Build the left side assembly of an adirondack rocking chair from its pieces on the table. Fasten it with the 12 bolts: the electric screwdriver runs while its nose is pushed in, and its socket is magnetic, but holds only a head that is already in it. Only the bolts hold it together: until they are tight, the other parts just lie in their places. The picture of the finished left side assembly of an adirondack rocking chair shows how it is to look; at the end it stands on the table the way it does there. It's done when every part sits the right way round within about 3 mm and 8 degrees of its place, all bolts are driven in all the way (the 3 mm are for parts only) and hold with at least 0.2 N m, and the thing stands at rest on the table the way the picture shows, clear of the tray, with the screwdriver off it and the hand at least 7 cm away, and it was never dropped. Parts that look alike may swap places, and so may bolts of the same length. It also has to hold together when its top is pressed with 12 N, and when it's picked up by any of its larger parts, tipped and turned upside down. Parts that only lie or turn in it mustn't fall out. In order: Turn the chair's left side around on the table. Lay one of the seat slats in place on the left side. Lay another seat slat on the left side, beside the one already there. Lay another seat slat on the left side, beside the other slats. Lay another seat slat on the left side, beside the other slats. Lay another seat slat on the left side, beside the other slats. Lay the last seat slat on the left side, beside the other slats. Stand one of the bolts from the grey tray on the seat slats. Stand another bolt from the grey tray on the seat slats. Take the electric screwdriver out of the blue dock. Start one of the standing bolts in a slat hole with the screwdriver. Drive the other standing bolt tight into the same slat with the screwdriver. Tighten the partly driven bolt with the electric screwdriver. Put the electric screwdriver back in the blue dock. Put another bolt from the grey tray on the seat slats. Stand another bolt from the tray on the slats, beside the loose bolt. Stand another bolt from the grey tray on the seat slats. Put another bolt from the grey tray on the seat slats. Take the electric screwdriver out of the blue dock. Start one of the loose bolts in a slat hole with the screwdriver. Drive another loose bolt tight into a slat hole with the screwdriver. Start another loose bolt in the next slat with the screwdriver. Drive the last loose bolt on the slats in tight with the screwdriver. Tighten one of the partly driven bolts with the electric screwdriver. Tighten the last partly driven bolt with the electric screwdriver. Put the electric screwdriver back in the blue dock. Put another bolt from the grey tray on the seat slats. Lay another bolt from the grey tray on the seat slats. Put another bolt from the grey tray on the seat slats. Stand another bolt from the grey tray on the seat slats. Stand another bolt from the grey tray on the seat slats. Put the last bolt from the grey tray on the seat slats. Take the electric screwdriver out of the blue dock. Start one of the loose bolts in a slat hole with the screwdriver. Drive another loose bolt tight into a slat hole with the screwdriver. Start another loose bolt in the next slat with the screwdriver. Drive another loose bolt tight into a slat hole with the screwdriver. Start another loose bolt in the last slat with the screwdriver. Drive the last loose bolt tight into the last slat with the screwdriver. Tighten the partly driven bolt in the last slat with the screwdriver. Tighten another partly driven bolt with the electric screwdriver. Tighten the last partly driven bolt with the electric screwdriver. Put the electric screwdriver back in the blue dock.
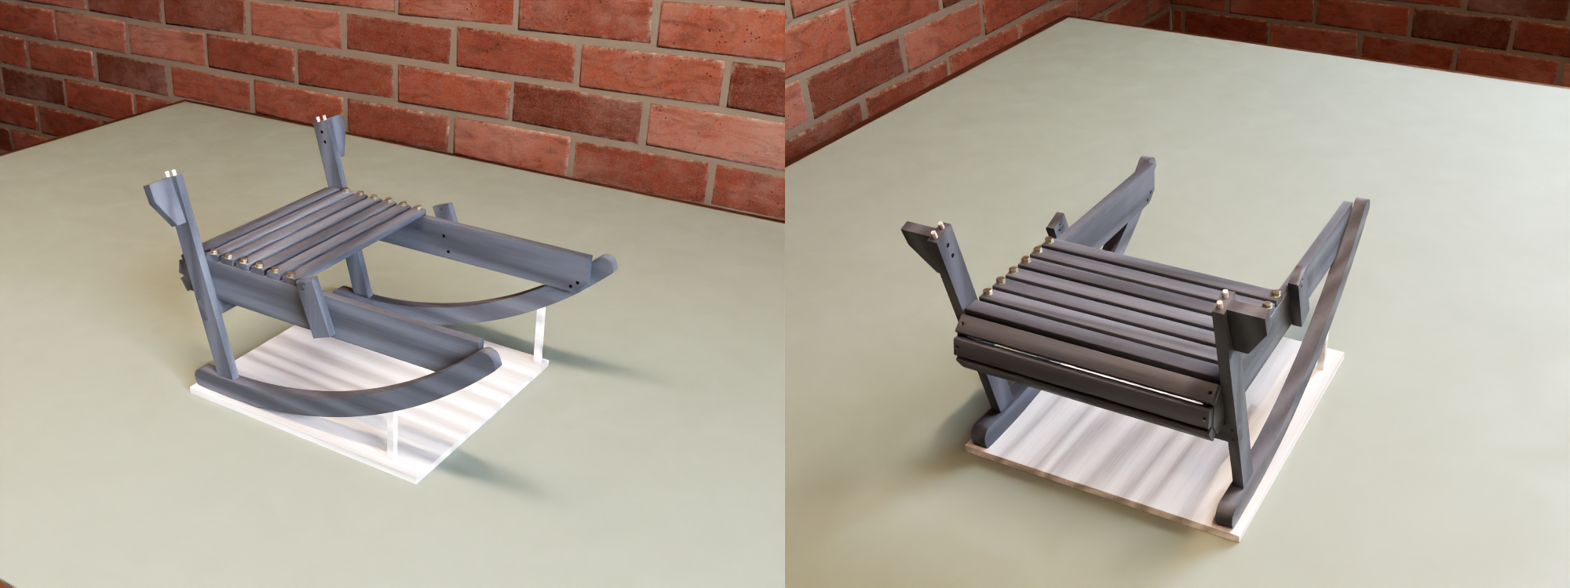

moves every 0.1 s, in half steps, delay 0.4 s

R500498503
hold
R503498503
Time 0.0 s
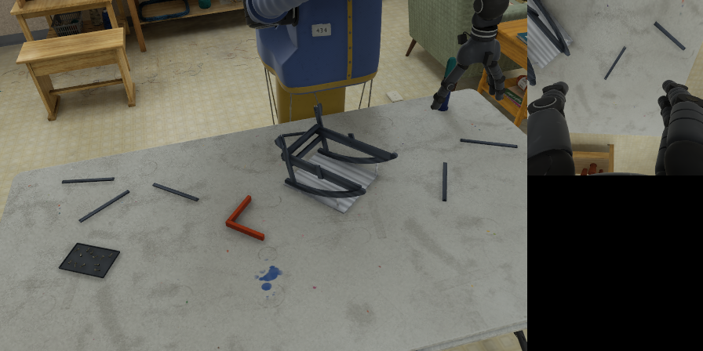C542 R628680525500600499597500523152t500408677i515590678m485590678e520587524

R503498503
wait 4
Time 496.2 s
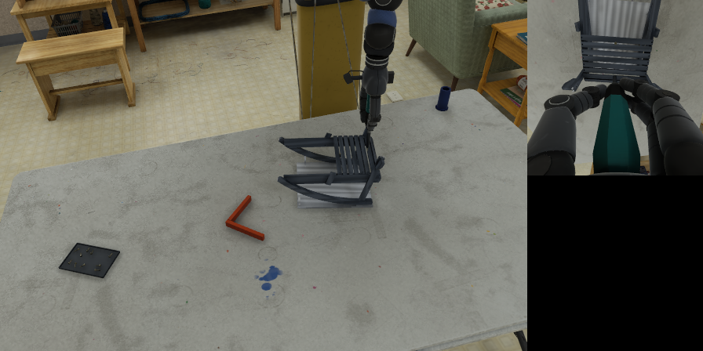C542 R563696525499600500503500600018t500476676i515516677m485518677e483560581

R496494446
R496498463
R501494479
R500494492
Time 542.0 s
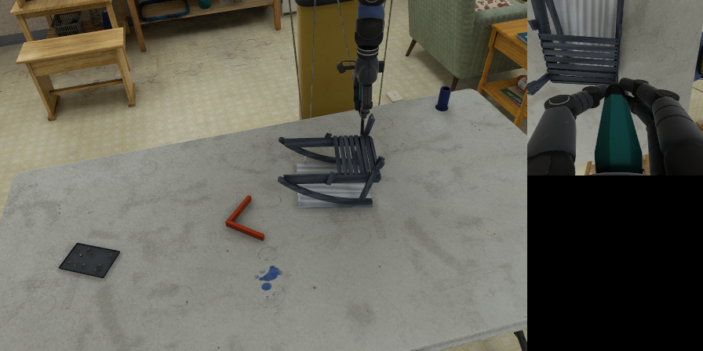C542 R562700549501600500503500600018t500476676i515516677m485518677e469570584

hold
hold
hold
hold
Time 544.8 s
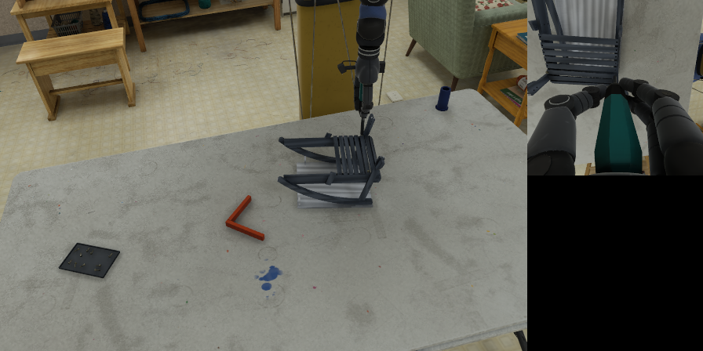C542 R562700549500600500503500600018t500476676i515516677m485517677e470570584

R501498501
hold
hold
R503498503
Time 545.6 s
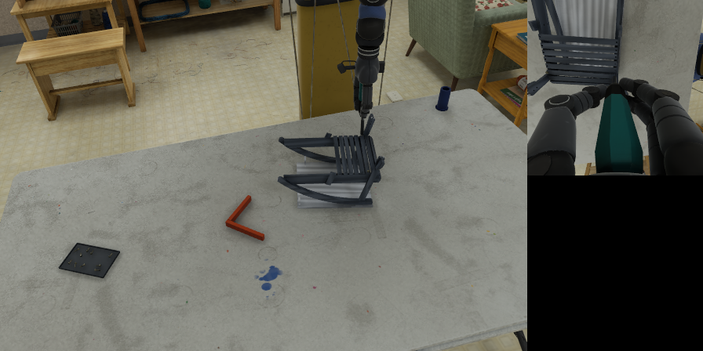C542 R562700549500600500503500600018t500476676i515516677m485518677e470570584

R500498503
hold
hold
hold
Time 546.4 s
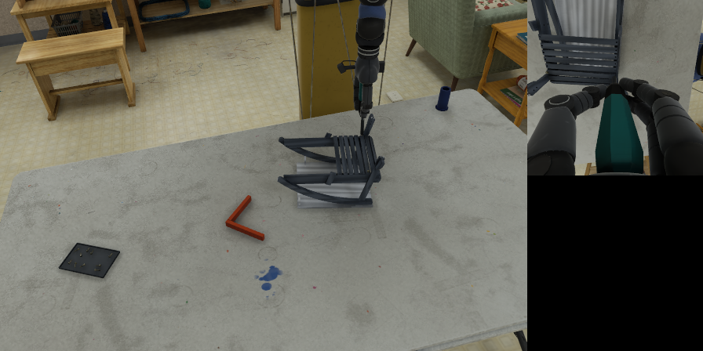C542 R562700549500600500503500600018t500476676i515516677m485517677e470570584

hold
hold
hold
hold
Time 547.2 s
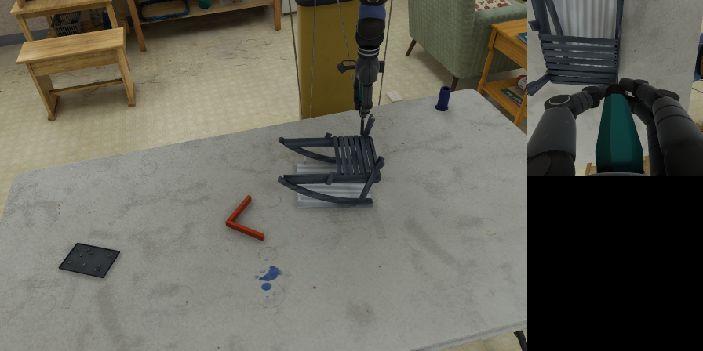C542 R562700549500600500503500600018t500476676i515516677m485517677e470570584

hold
hold
R500496503
R499492501
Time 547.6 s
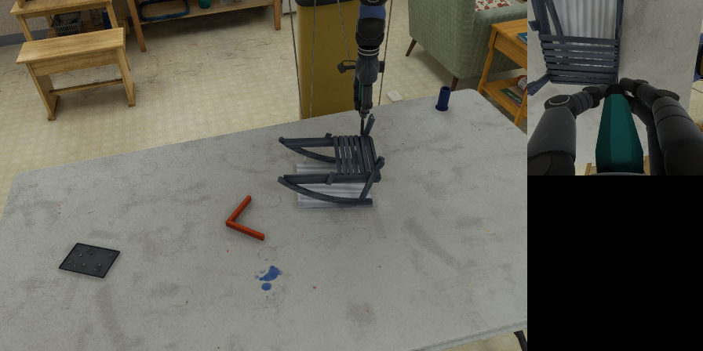C542 R562700549500600500503500600018t500476676i515516677m485517677e470570584

R499492501500500503500
R501492501502500504500
hold
R504496501500500503500i500484493
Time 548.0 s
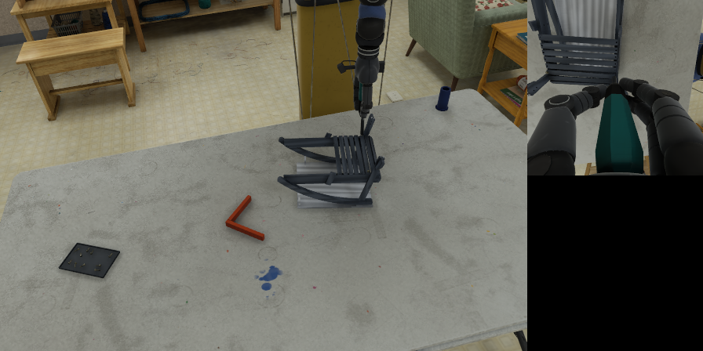C542 R562700549500600500503500600018t500476676i515516677m485517677e470570584

R503498503
hold
hold
R502496504
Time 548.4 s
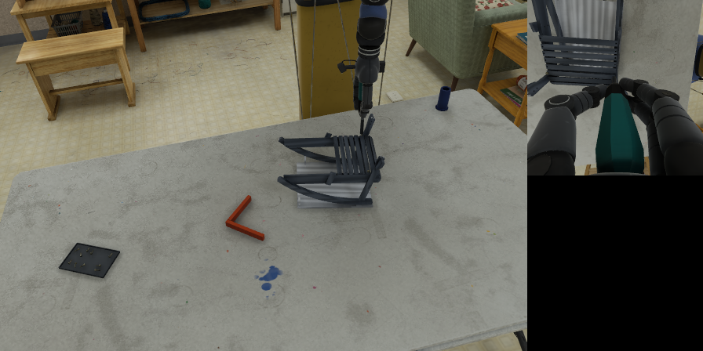C542 R561700549499600501503499600018t500476676i515516677m485517677e471569583

hold
R500498503
hold
hold
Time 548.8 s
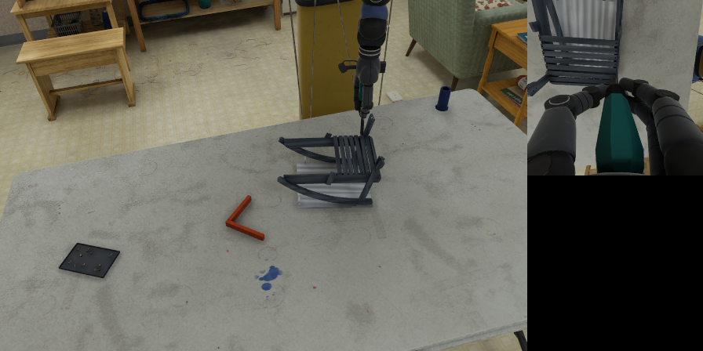C542 R562700549498600501503499600018t500476676i515516677m485517677e471569583

hold
R501498501
hold
hold
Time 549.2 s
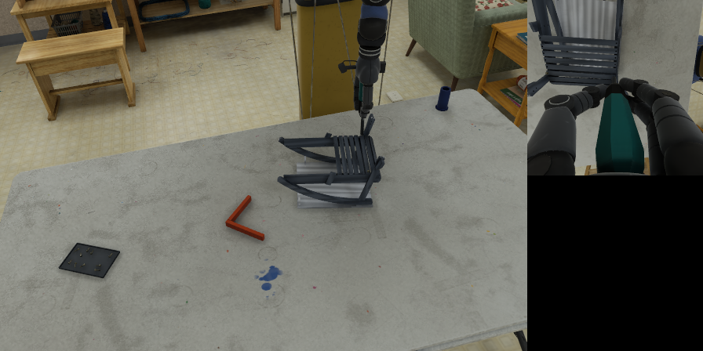C542 R562700549498600501503499600018t500476676i515516677m485517677e471570583

R503498503
hold
R502498504
hold
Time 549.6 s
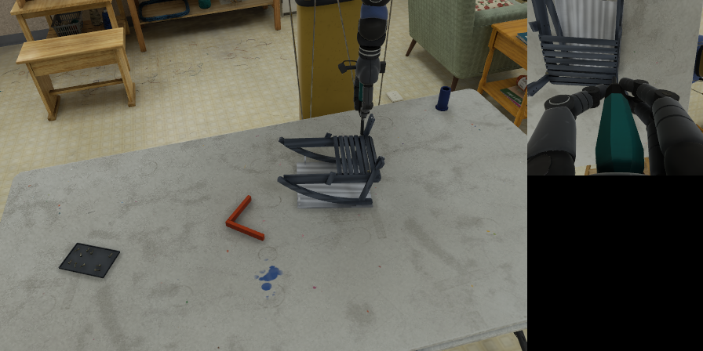C542 R562700549498600501503499600018t500477676i515516677m485518677e471570583

hold
hold
hold
hold
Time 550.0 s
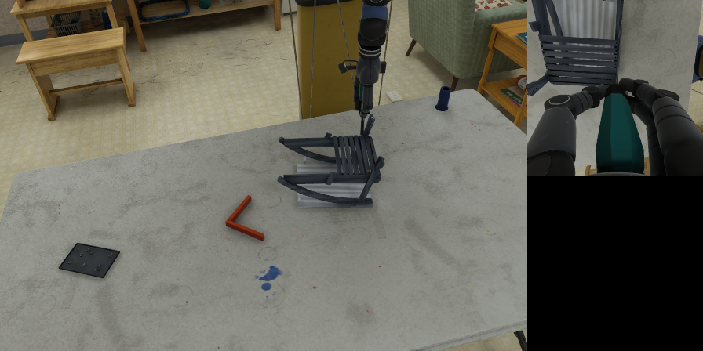C542 R562700549498600501503499600018t500476676i515516677m485517677e472570583

hold
hold
R501498501
Rm500483493
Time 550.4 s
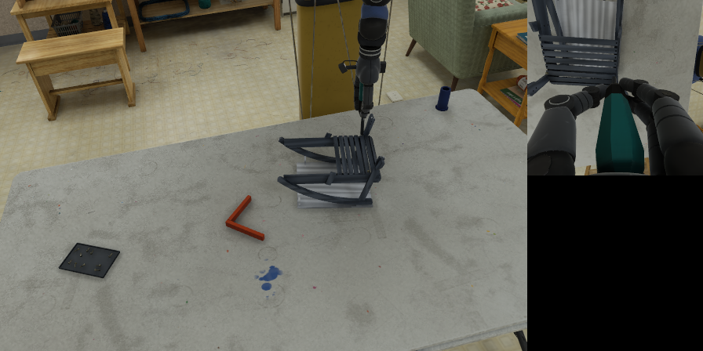C542 R562700549498600501503499600018t500476676i515516677m485517677e472570583

hold
hold
hold
hold
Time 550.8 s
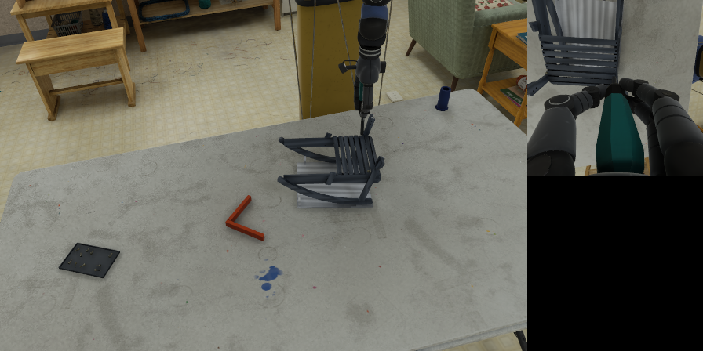C542 R562700549498600501503499600018t500476676i515516677m485517677e472570583

hold
hold
hold
hold
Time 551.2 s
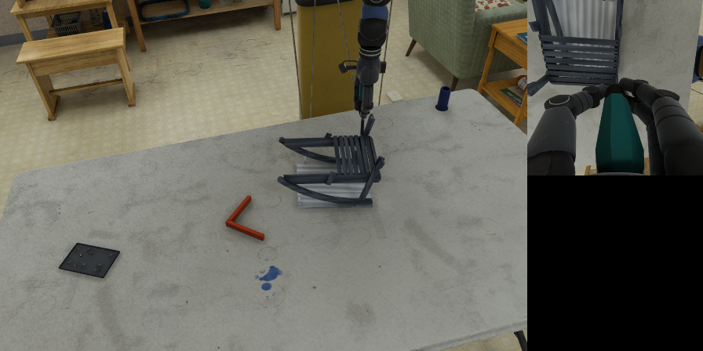C542 R562700549498600501503499600018t500477676i515516677m485518677e472570583

hold
hold
hold
R500496503
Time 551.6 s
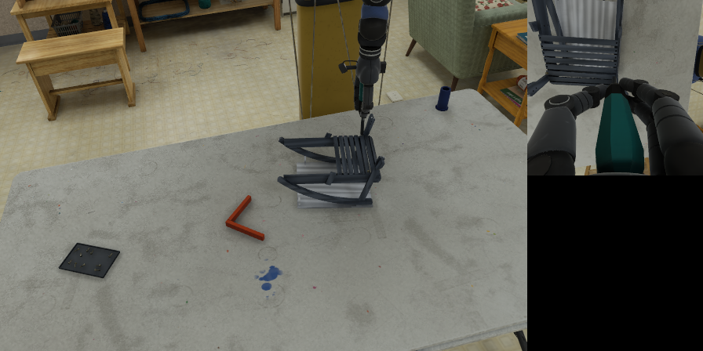C542 R562700549498600501503499600018t500477676i515516677m485518677e472570583

R500492503
hold
R500492500500500503500
R501494501
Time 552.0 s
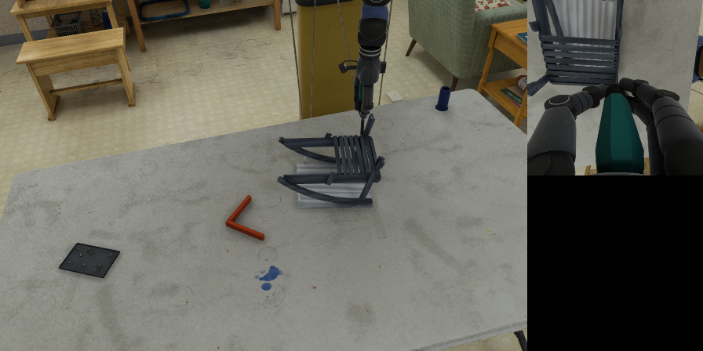C542 R562700549498600501503499600018t500477676i515516677m485518677e472570583

hold
hold
R502498504
hold
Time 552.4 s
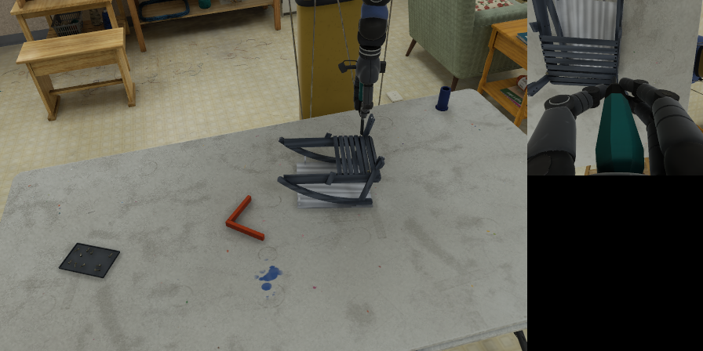C542 R562700549498600501503499600018t500477676i515516677m485518677e472569583

R502498504500500503500
hold
R500498503
hold
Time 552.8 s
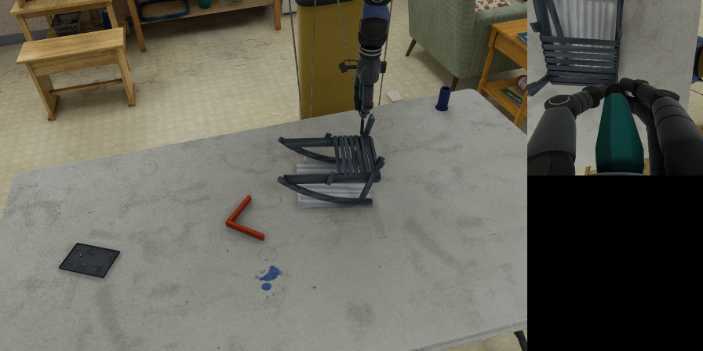C542 R562700549497600501503499600018t500476676i515516677m485518677e472569583

R499498501
hold
hold
R501498501499500501500
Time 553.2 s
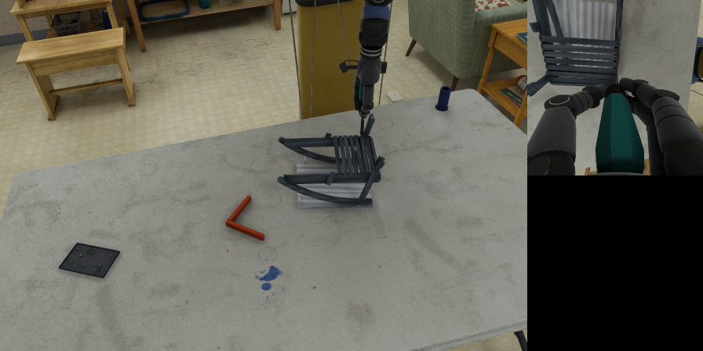C542 R562700549497600501503499600018t500477676i515516677m485518677e473569583

R503498503
hold
hold
R502498504
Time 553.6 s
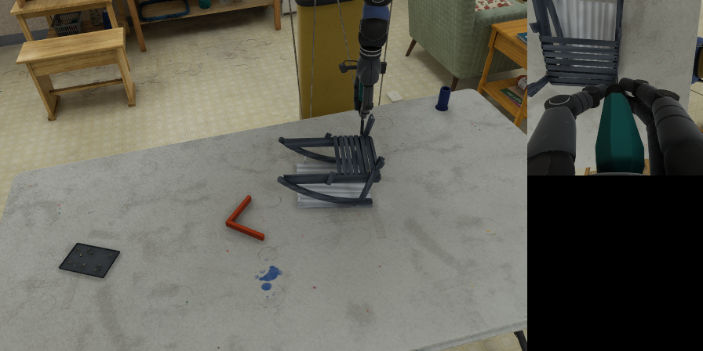C542 R562700549497600501503499600018t500477676i515516677m485517677e473570583

R500498506
hold
R500498503
hold
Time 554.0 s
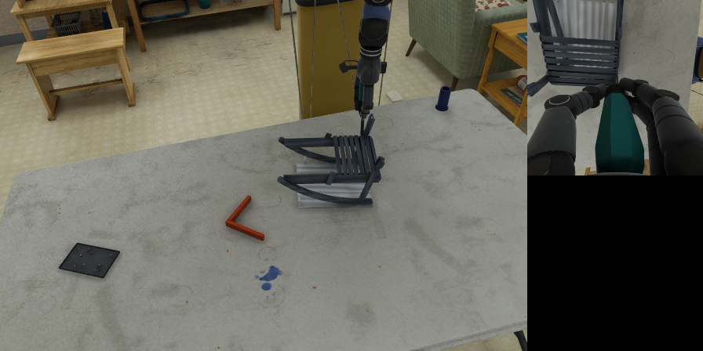C542 R562700549497600501503499600018t500477676i515516677m485518677e473570583

hold
hold
hold
hold
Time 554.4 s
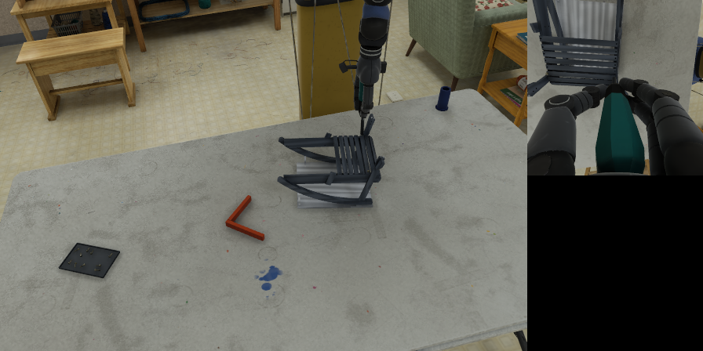C542 R562700549497600501503500600018t500477676i515516677m485517677e473569583

hold
hold
hold
hold
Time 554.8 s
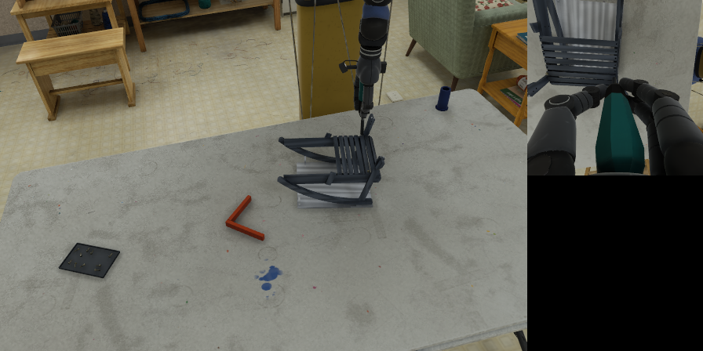C542 R562700549497600501503499600018t500477676i515516677m485517677e473570583

hold
hold
hold
hold
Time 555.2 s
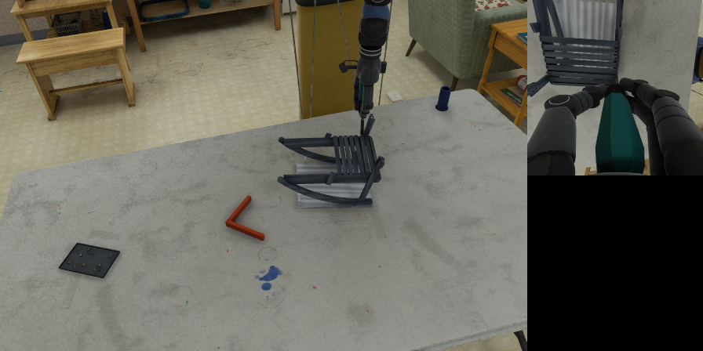C542 R562700549497600501503499600018t500477676i515516677m485517677e473570583

hold
hold
hold
hold
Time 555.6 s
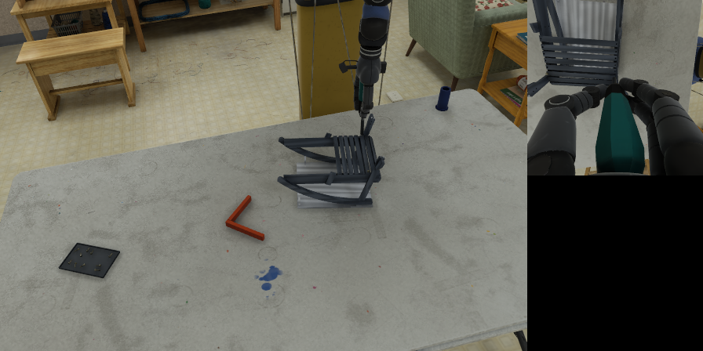C542 R562700549497600501503499600018t500477676i515516677m485517677e473570583

hold
hold
hold
hold
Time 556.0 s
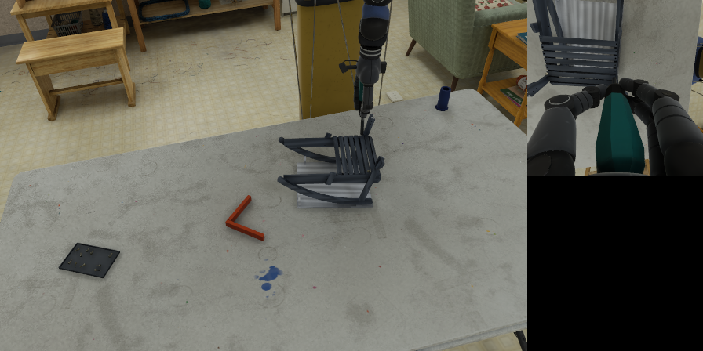C542 R562700549497600501503499600018t500477676i515516677m485517677e473570583

hold
hold
hold
hold
